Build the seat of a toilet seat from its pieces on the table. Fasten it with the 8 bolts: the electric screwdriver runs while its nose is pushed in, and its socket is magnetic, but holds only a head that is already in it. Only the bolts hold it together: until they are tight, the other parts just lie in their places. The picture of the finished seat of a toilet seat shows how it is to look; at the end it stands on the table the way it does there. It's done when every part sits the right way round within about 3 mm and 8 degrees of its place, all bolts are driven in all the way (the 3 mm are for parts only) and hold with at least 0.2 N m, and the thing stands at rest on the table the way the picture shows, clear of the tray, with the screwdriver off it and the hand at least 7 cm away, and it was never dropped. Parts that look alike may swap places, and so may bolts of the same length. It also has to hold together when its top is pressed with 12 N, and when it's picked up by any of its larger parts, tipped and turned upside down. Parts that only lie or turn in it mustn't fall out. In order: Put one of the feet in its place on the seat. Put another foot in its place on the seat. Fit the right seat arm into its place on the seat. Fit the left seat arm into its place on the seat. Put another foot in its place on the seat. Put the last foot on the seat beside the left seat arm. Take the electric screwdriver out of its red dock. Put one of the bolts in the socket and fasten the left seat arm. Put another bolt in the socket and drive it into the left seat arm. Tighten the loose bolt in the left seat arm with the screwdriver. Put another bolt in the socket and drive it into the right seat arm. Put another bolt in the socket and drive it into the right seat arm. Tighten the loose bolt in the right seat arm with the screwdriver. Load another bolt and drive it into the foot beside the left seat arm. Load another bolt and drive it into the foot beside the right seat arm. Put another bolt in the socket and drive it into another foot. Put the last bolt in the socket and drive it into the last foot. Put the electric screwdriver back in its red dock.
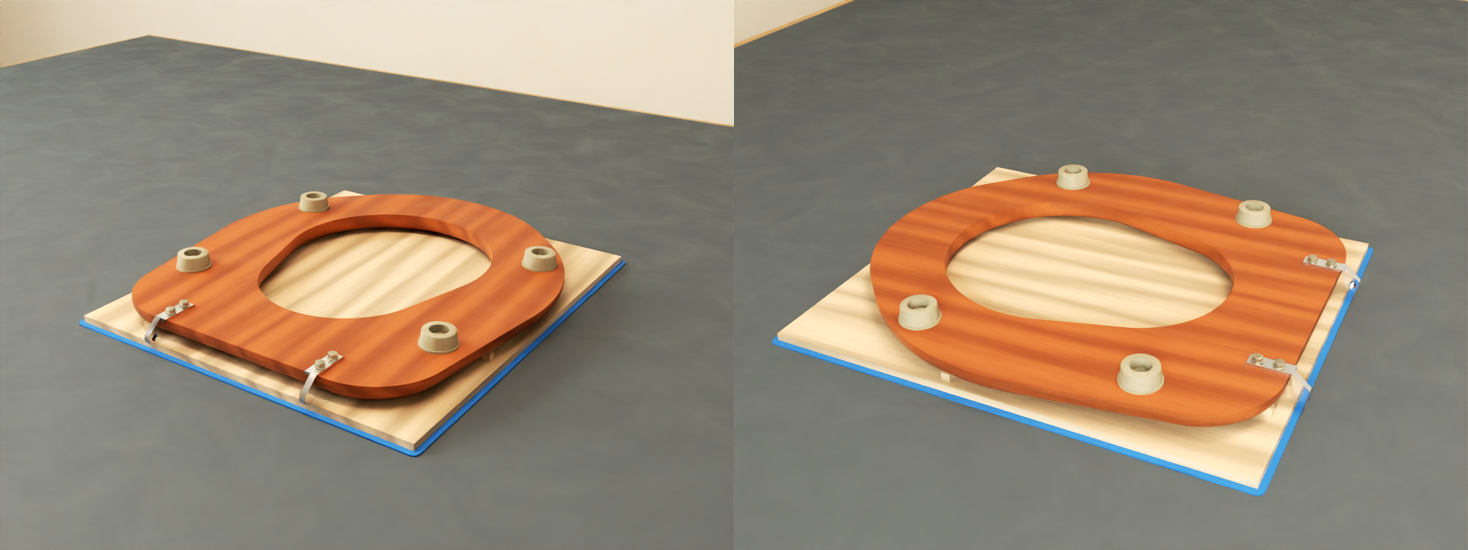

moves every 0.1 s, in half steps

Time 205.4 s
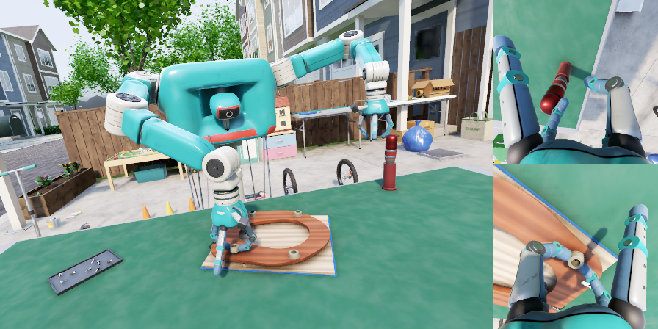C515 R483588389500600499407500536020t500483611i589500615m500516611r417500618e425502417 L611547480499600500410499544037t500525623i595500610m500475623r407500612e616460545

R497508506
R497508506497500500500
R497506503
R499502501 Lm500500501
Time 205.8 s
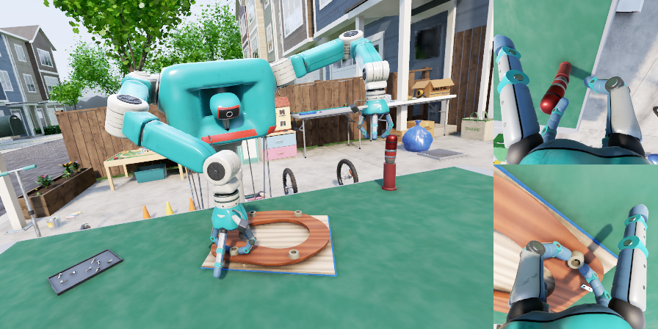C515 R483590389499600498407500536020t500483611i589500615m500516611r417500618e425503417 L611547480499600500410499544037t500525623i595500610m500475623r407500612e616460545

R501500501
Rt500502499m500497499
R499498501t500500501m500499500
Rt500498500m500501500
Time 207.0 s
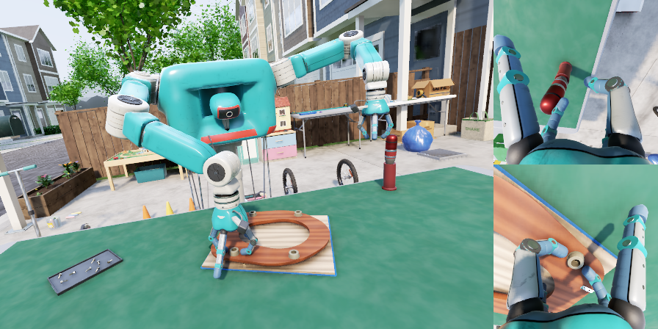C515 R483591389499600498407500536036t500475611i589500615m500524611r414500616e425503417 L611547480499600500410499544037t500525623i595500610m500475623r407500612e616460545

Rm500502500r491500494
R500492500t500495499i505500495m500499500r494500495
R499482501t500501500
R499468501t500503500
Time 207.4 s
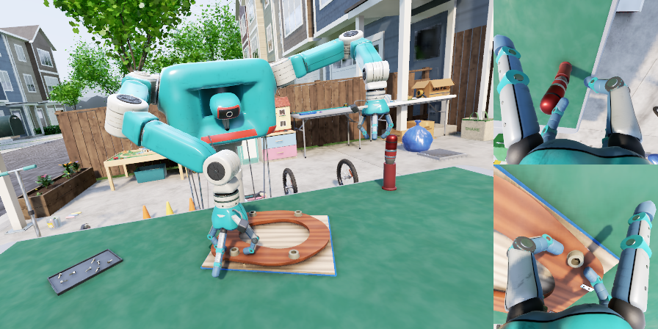C515 R483589389499600498407500536043t500469611i593500611m500526611r405500609e424502417 L611547480499600500410499544037t500525623i595500610m500475623r407500612e616460545

R499456501t500504500
R501454501t500503500
R500462503t500502500
R500474503
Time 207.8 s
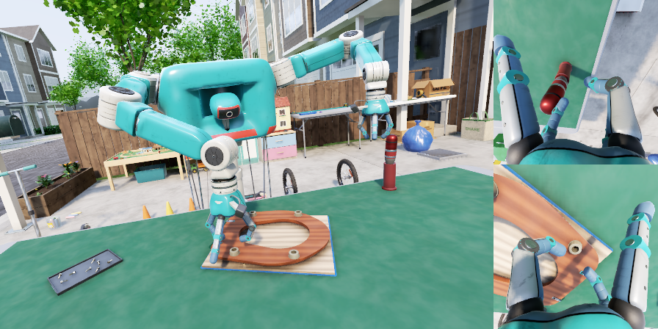C515 R483581389499600498407500536038t500474611i593500612m500525611r404500609e422497415 L611547480499600500410499544037t500525623i595500610m500475623r407500612e616460545

hold
hold
hold
hold
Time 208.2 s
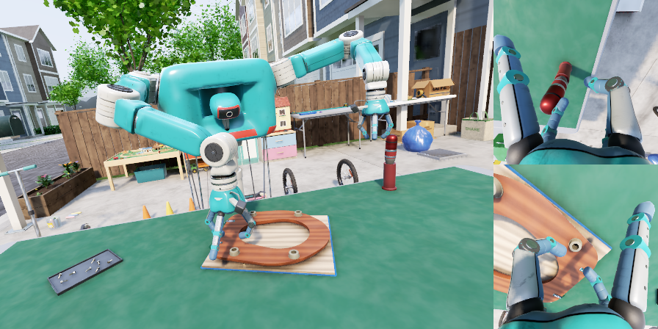C515 R483580389499600498407500536038t500474611i593500612m500525611r404500609e422496415 L611547480499600500410499544037t500525623i595500610m500475623r407500612e616460545

hold
hold
hold
hold
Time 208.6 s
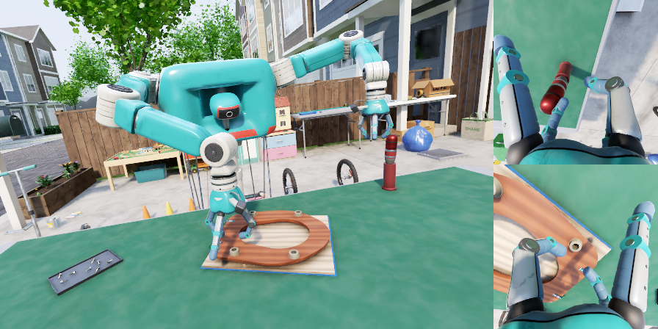C515 R483580389499600498407500536038t500474611i593500612m500525611r404500609e422496415 L611547480499600500410499544037t500525623i595500610m500475623r407500612e616460545

Lm500498500
hold
hold
hold
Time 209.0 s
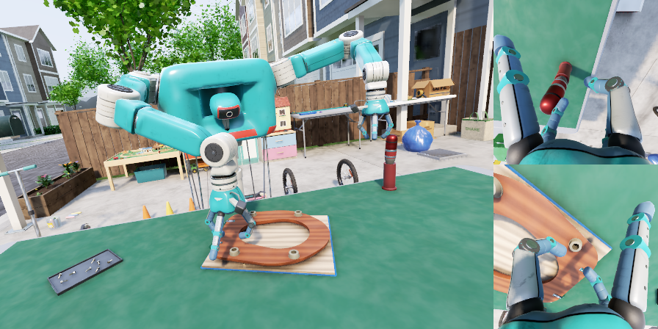C515 R483580389499600498407500536038t500474611i593500612m500525611r404500609e422496415 L611547480499600500410499544038t500525623i595500610m500474623r407500612e616460545

hold
hold
hold
hold
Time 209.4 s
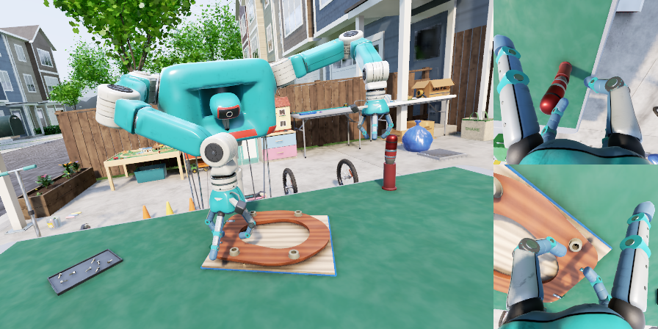C515 R483580389499600498407500536038t500474611i593500612m500525611r404500609e422496415 L611547480499600500410499544038t500525623i595500610m500474623r407500612e616460545

hold
hold
hold
Lm500499501
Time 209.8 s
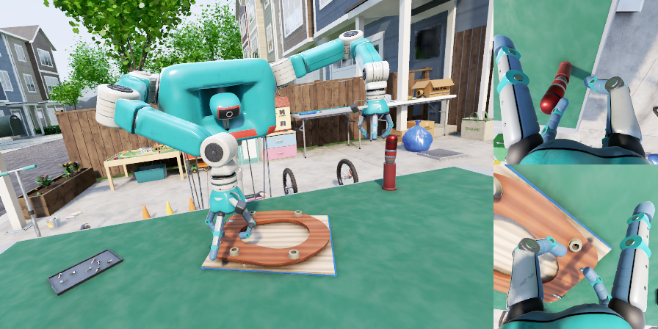C515 R483580389499600498407500536038t500474611i593500612m500525611r404500609e422496415 L611547480499600500410499544038t500525623i595500610m500474623r407500612e616460545

hold
hold
hold
hold
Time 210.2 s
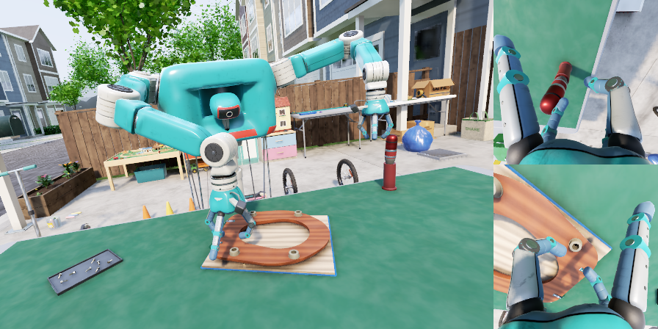C515 R483580389499600498407500536038t500474611i593500612m500525611r404500609e422496415 L611547480499600500410499544038t500525623i595500610m500474623r407500612e616460545

hold
hold
hold
hold
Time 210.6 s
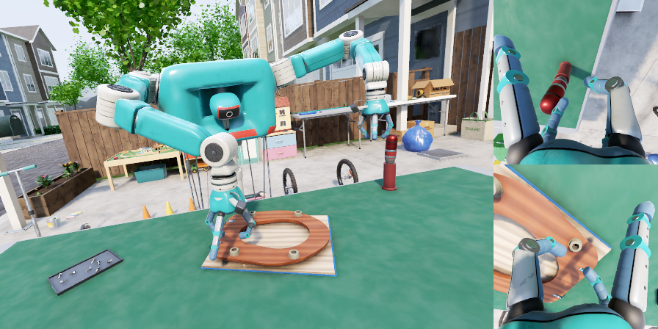C515 R483580389499600498407500536038t500474611i593500612m500525611r404500609e422496415 L611547480499600500410499544038t500525623i595500610m500474623r407500612e616460545

hold
hold
hold
Lm500499500
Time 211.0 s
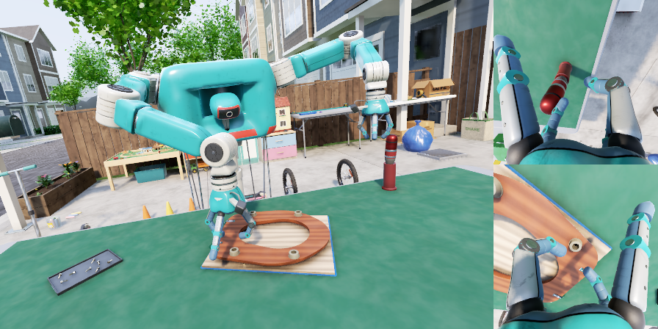C515 R483580389499600498407500536038t500474611i593500612m500525611r404500609e422496415 L611547480499600500410499544038t500525623i595500610m500474623r407500612e616460545

hold
hold
hold
hold
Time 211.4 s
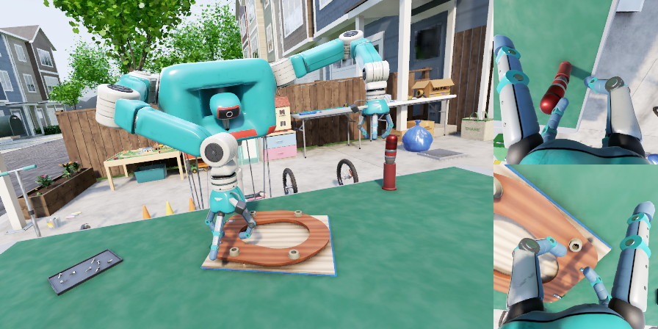C515 R483580389499600498407500536038t500474611i593500612m500525611r404500609e422496415 L611547480499600500410499544038t500525623i595500610m500474623r407500612e616460545

hold
hold
hold
hold
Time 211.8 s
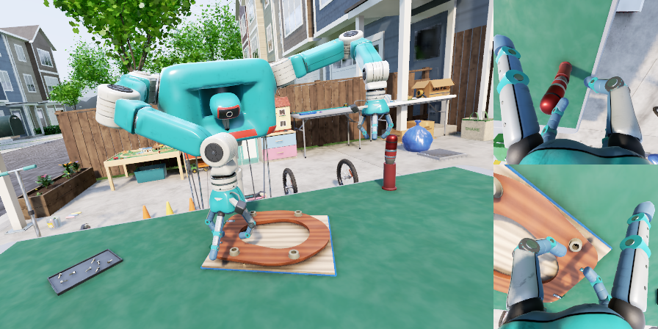C515 R483580389499600498407500536038t500474611i593500612m500525611r404500609e422496415 L611547480499600500410499544038t500525623i595500610m500474623r407500612e616460545

hold
hold
hold
hold
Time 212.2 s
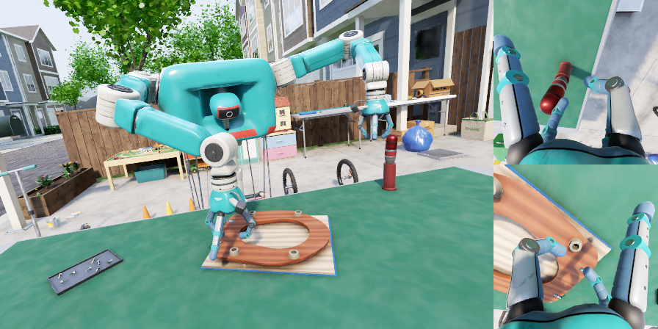C515 R483580389499600498407500536038t500474611i593500612m500525611r404500609e422496415 L611547480499600500410499544038t500525623i595500610m500474623r407500612e616460545

hold
hold
hold
Lt500501500
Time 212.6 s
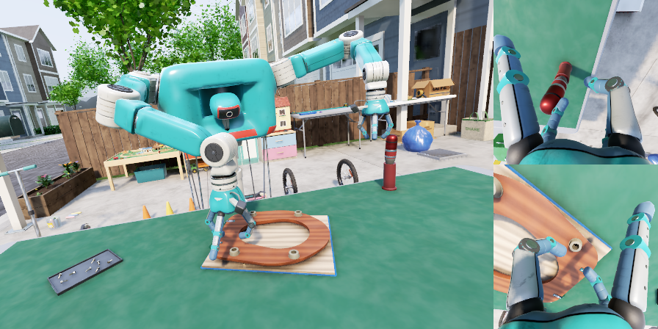C515 R483580389499600498407500536038t500474611i593500612m500525611r404500609e422496415 L611547480499600500410499544038t500525623i595500610m500474623r407500612e616460545

Lt500508503i498500502m500492502r501500500
Lt500524505i490500507m500476504r508500506
Lt500538502i482500511m500461502r515500509
Lt500537498i480500511m500456499r516500509
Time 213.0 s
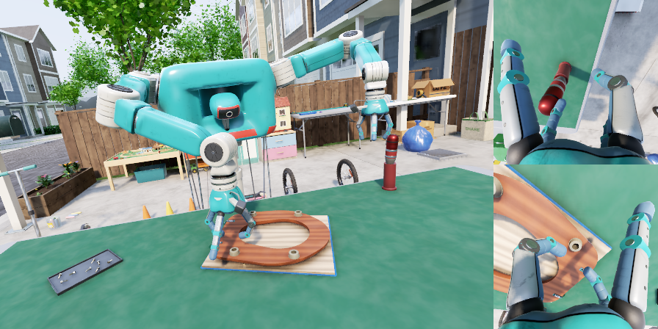C515 R482580390499600498407500536038t500474611i593500612m500525611r404500609e422496415 L611547481499600500410499544071t500547628i587500616m500463627r416500618e616460545

Lr512500505
Lt500513497m500475495
Lt500505498m500481493
Li499500501m500483493
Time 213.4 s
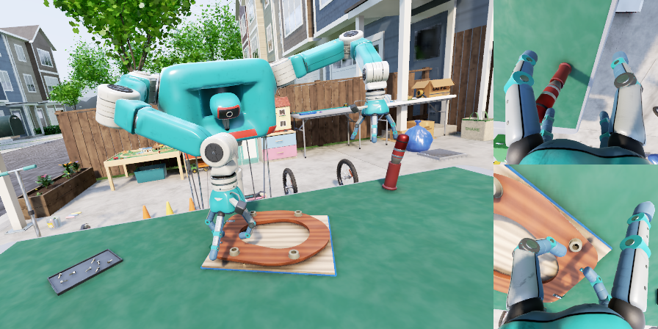C515 R483580389499600498407500536038t500474611i593500612m500525611r404500609e422496415 L611547480499600500410499544124t500573624i573500622m500436626r429500624e616460545

Lm500483493
Lm500485494
L500496500m500488494
L501494499500496500500t500497501i496500502m500503501r504500502
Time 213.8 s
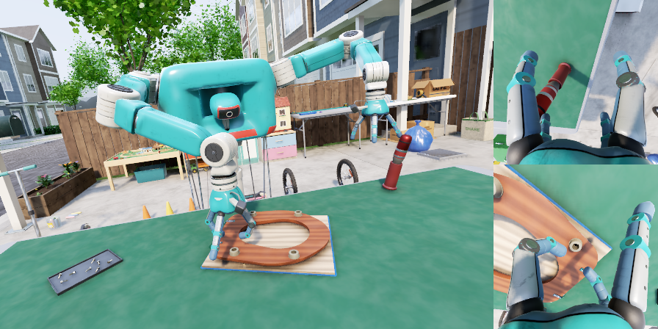C515 R483580389499600498407500536038t500474611i593500612m500525611r404500609e422496415 L611547480499600501410499544126t500573623i573500623m500423622r428500623e616460545

L506490497500486500500t500490503i486500504m500517505r515500504
L511484494499472499500t500480505i471500506m500531507r529500506
L518478490499456499500t500469504i454500502m500547502r546500501
L525472482500440500500t500474501i460500498m500537498r539500497
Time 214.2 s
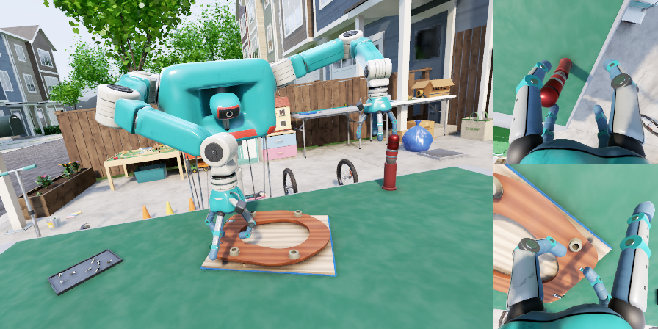C515 R483580389499600498407500536038t500474611i593500612m500525611r404500609e422496415 L613544479499600500403499524086t500554628i548500629m500454629r453500629e615460545

L528468479500428500500t500475497i462500491m500536491r537500490
L529472481500430500500t500517496i519500496m500481496r482500496
L525480485500438500500t500509496i523500498m500478498r477500499
L518488487499452499500t500508496i524500499m500476499r476500500
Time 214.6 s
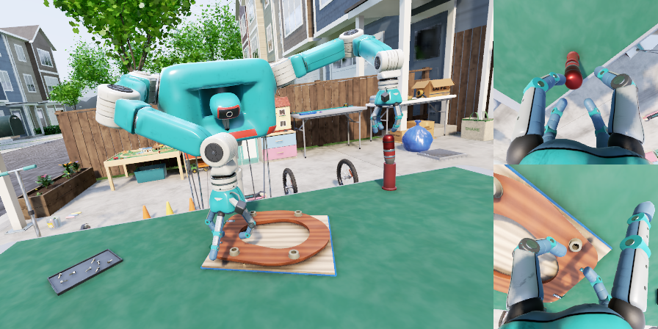C515 R483580389499600498407500536038t500474611i593500612m500525611r404500609e422496415 L619540475499600500402499478060t500544626i529500625m500471625r472500624e616460542

L511494491499470499500t500496498r490500499
L506496497500486500500m500497499
L501496501500494500500t500499500
hold
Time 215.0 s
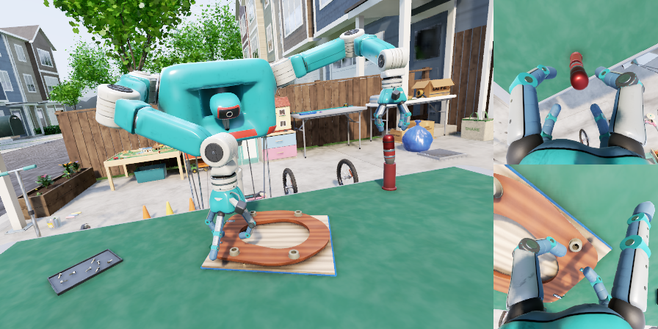C515 R483580389499600498407500536038t500474611i593500612m500525611r404500609e422496415 L621539473499600499409499458076t500545623i545500623m500455623r456500623e616460541

hold
hold
hold
hold
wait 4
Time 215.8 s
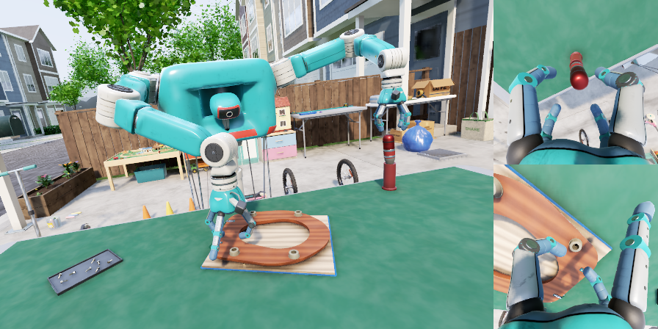C515 R483580389499600498407500536038t500474611i593500612m500525611r404500609e422496415 L621539473499600499409499459076t500545623i545500623m500455623r455500623e616460541

hold
hold
hold
hold
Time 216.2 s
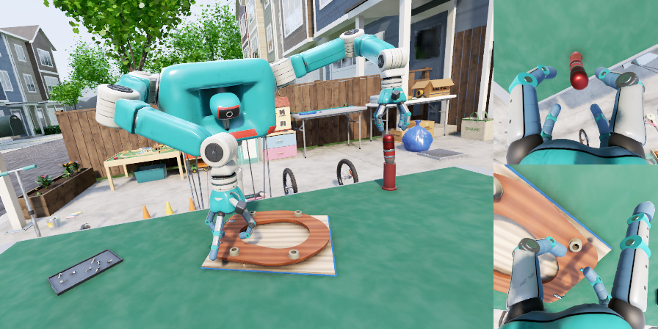C515 R483580389499600498407500536038t500474611i593500612m500525611r404500609e422496415 L621539473499600499409499459076t500545623i545500623m500455623r455500623e616460541

hold
hold
hold
hold
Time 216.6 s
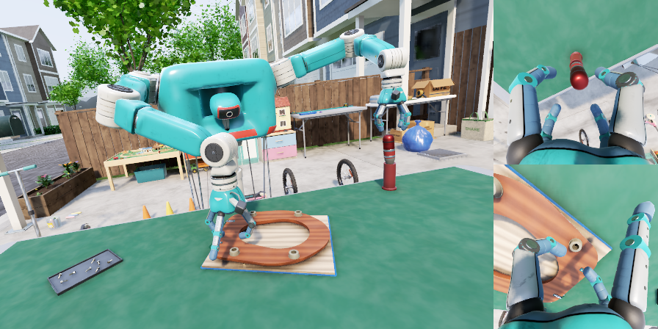C515 R483580389499600498407500536038t500474611i593500612m500525611r404500609e422496415 L621539473499600499409499459076t500545623i545500623m500455623r455500623e616460541

hold
hold
hold
hold
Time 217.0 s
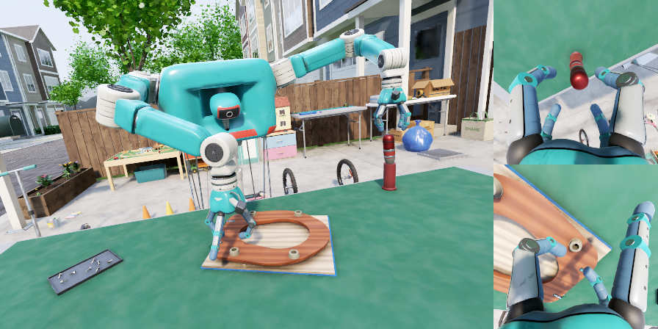C515 R483580389499600498407500536038t500474611i593500612m500525611r404500609e422496415 L621539473499600499409499459076t500545623i545500623m500455623r455500623e616460541

hold
hold
hold
L500504503
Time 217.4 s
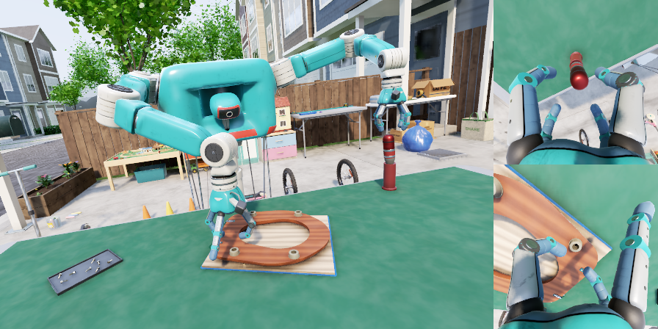C515 R483580389499600498407500536038t500474611i593500612m500525611r404500609e422496415 L621539473499600499409499459076t500545623i545500623m500455623r455500623e616460541

L501512501
L499528501
L497544503e502504483
L497554503
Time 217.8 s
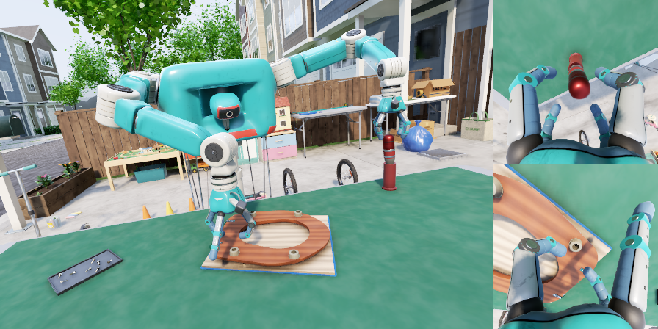C515 R483580389499600498407500536038t500474611i593500612m500525611r404500609e422496415 L621547474499600499409499458076t500545623i545500623m500455623r455500623e616461539

L500560500
L501558501
L501548501
L500534503
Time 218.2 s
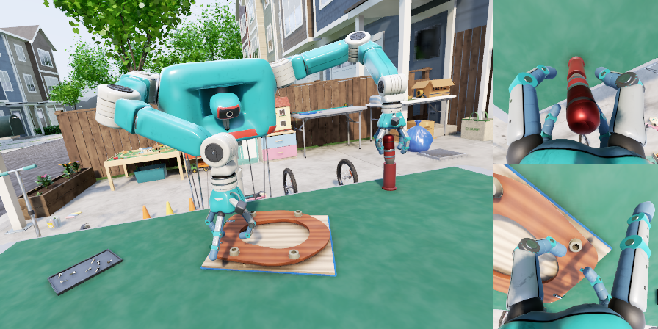C515 R483580389499600498407500536038t500474611i593500612m500525611r404500609e422496415 L621560474499600499409499459076t500545623i545500623m500455623r455500623e617465534

L499524501
L500514500
L501508501
L500502503
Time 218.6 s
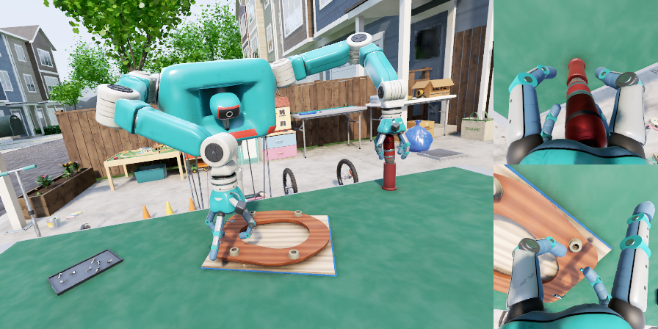C515 R483580389499600498407500536038t500474611i593500612m500525611r404500609e422496415 L621564473499600499409499459076t500545623i545500623m500455623r455500623e618466532

hold
hold
Lt500495500i495500500m500505500r505500500
hold
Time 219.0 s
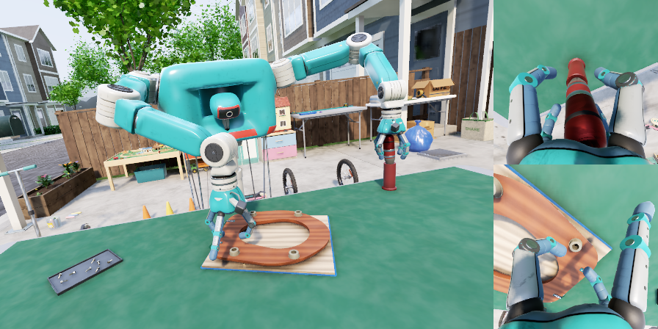C515 R483580389499600498407500536038t500474611i593500612m500525611r404500609e422496415 L621564474499600499409499459072t500543623i543500623m500457623r457500623e618467532

Lt500495500i495500500m500505500r505500500
Lt500495500i495500500m500505500r505500500
Lt500495500i495500500m500505500r505500500
Lt500495500i495500500m500505500r505500500
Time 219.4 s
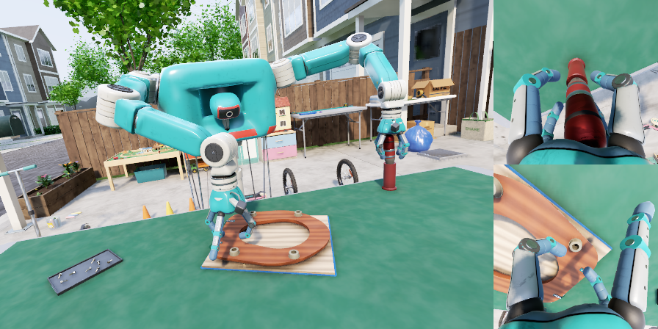C515 R483580389499600498407500536038t500474611i593500612m500525611r404500609e422496415 L621563474499600499409499459061t500537623i538500623m500463623r463500623e618467532

Lt500495500i495500500m500505500r505500500
Lt500495500i495500500m500505500r505500500
Lt500495500i495500500m500505500r505500500
Lt500495500i495500500m500505500r505500500
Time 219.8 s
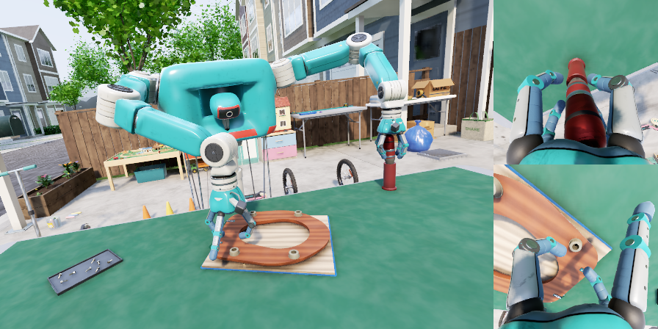C515 R483580389499600498407500536038t500474611i593500612m500525611r404500609e422496415 L621563474499600499409499459049t500531623i532500623m500468623r468500623e618467532

Lt500495500i495500500m500505500r505500500
Lt500495500i495500500m500505500r505500500
Lt500495500i495500500m500505500r505500500
Lt500495500i495500500m500505500r505500500
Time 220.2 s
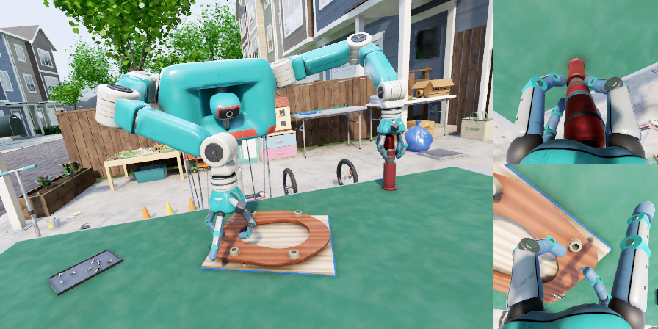C515 R483580389499600498407500536038t500474611i593500612m500525611r404500609e422496415 L621563473499600499409499459040t500526623i527500623m500473623r473500623e618467532

Lt500500499i495500500m500506500r505500500
Lt500501500i495500500m500506500r501500500
Li495500500m500506500
Li495500500m500506500r500500499
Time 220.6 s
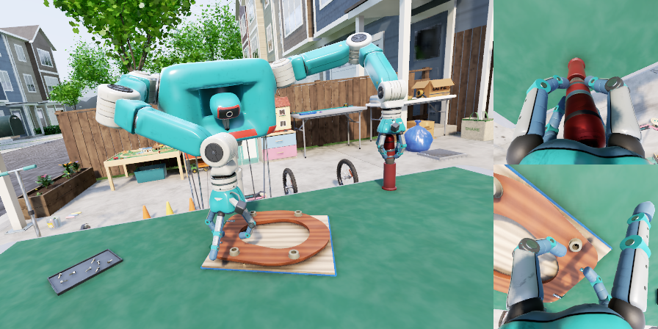C515 R483580389499600498407500536038t500474611i593500612m500525611r404500609e422496415 L621563474499600499409499459034t500526623i522500623m500479624r474500624e618466532

Li495500500m500501500
Lt500495498i495500498m500506497r507500498
Lt500483493i478500488m500523487r524500489
Lt500473485i465500474m500536473r538500476
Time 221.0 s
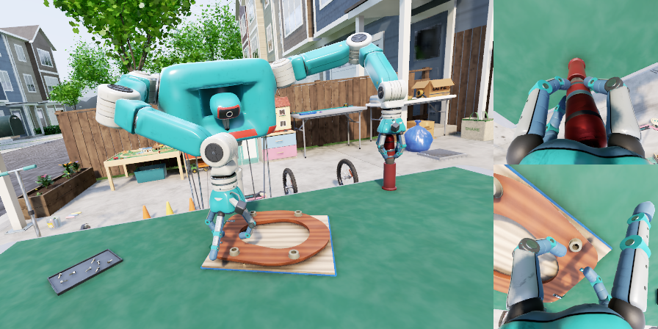C515 R483580389499600498407500536038t500474611i593500612m500525611r404500609e422496415 L621564474499600499409499458031t500525623i519500623m500481623r475500623e618467532

Lt500469481i461500467m500540467r542500469
Li462500469
Lm500538469
Li463500470
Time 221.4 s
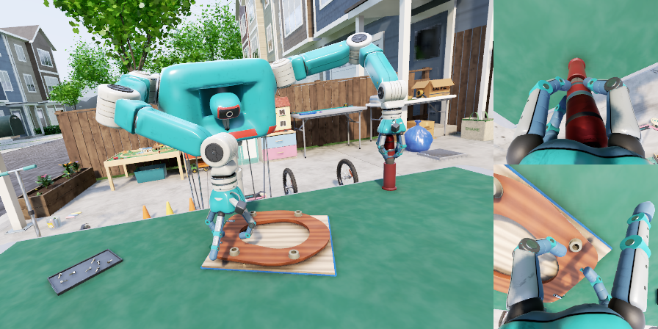C515 R483580389499600498407500536038t500474611i593500612m500525611r404500609e422496415 L621564474499600499409499459028t500524622i518500622m500482622r476500623e618467532

hold
hold
hold
hold
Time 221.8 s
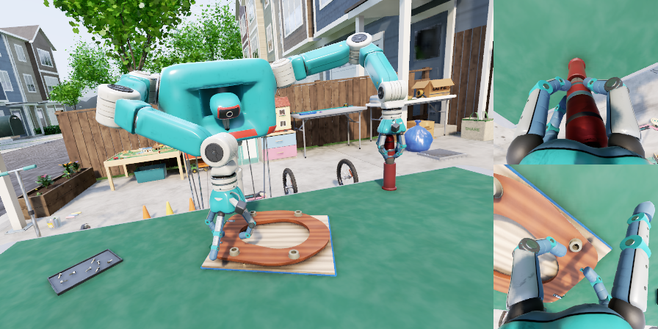C515 R483580389499600498407500536038t500474611i593500612m500525611r404500609e422496415 L621564474499600499409499459028t500524622i518500622m500482622r476500623e618467532

hold
hold
hold
hold
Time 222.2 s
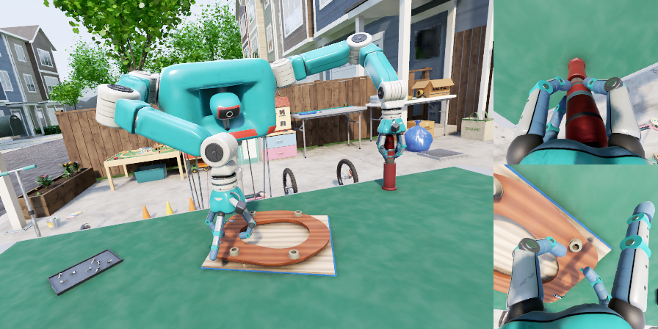C515 R483580389499600498407500536038t500474611i593500612m500525611r404500609e422496415 L621564474499600499409499459028t500524622i518500622m500482622r476500623e618467532

hold
Li463500471r541500469
hold
hold
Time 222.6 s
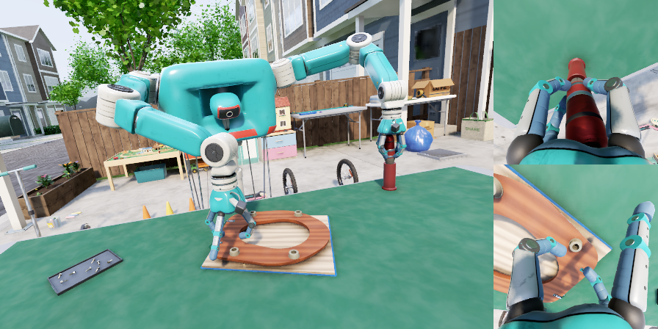C515 R483580389499600498407500536038t500474611i593500612m500525611r404500609e422496415 L621564474499600499409499459028t500524622i518500622m500482622r476500623e618467532

hold
Lm500538470
hold
Lr542500468
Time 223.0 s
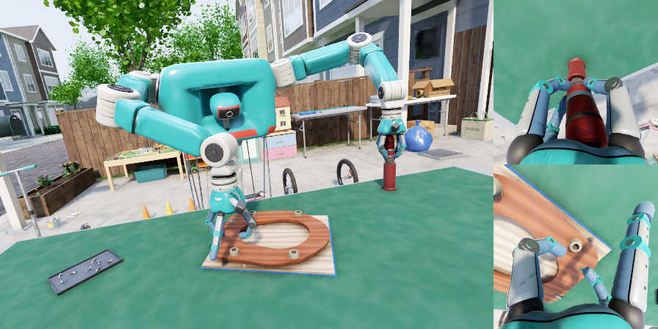C515 R483580389499600498407500536038t500474611i593500612m500525611r404500609e422496415 L621564474499600499409499459028t500524622i518500622m500482622r476500623e618467532

hold
hold
hold
hold
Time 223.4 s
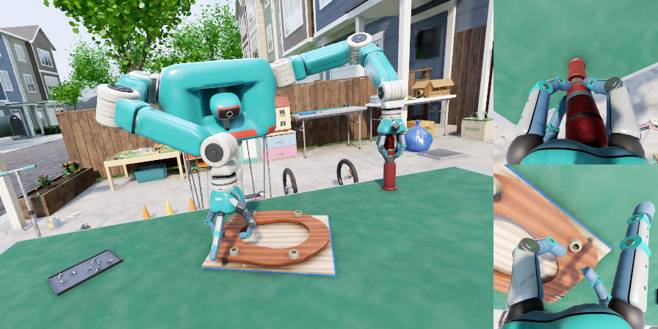C515 R483580389499600498407500536038t500474611i593500612m500525611r404500609e422496415 L621564474499600499409499459028t500524622i518500622m500482622r476500623e618467532

hold
hold
Li464500471
Lt500470481
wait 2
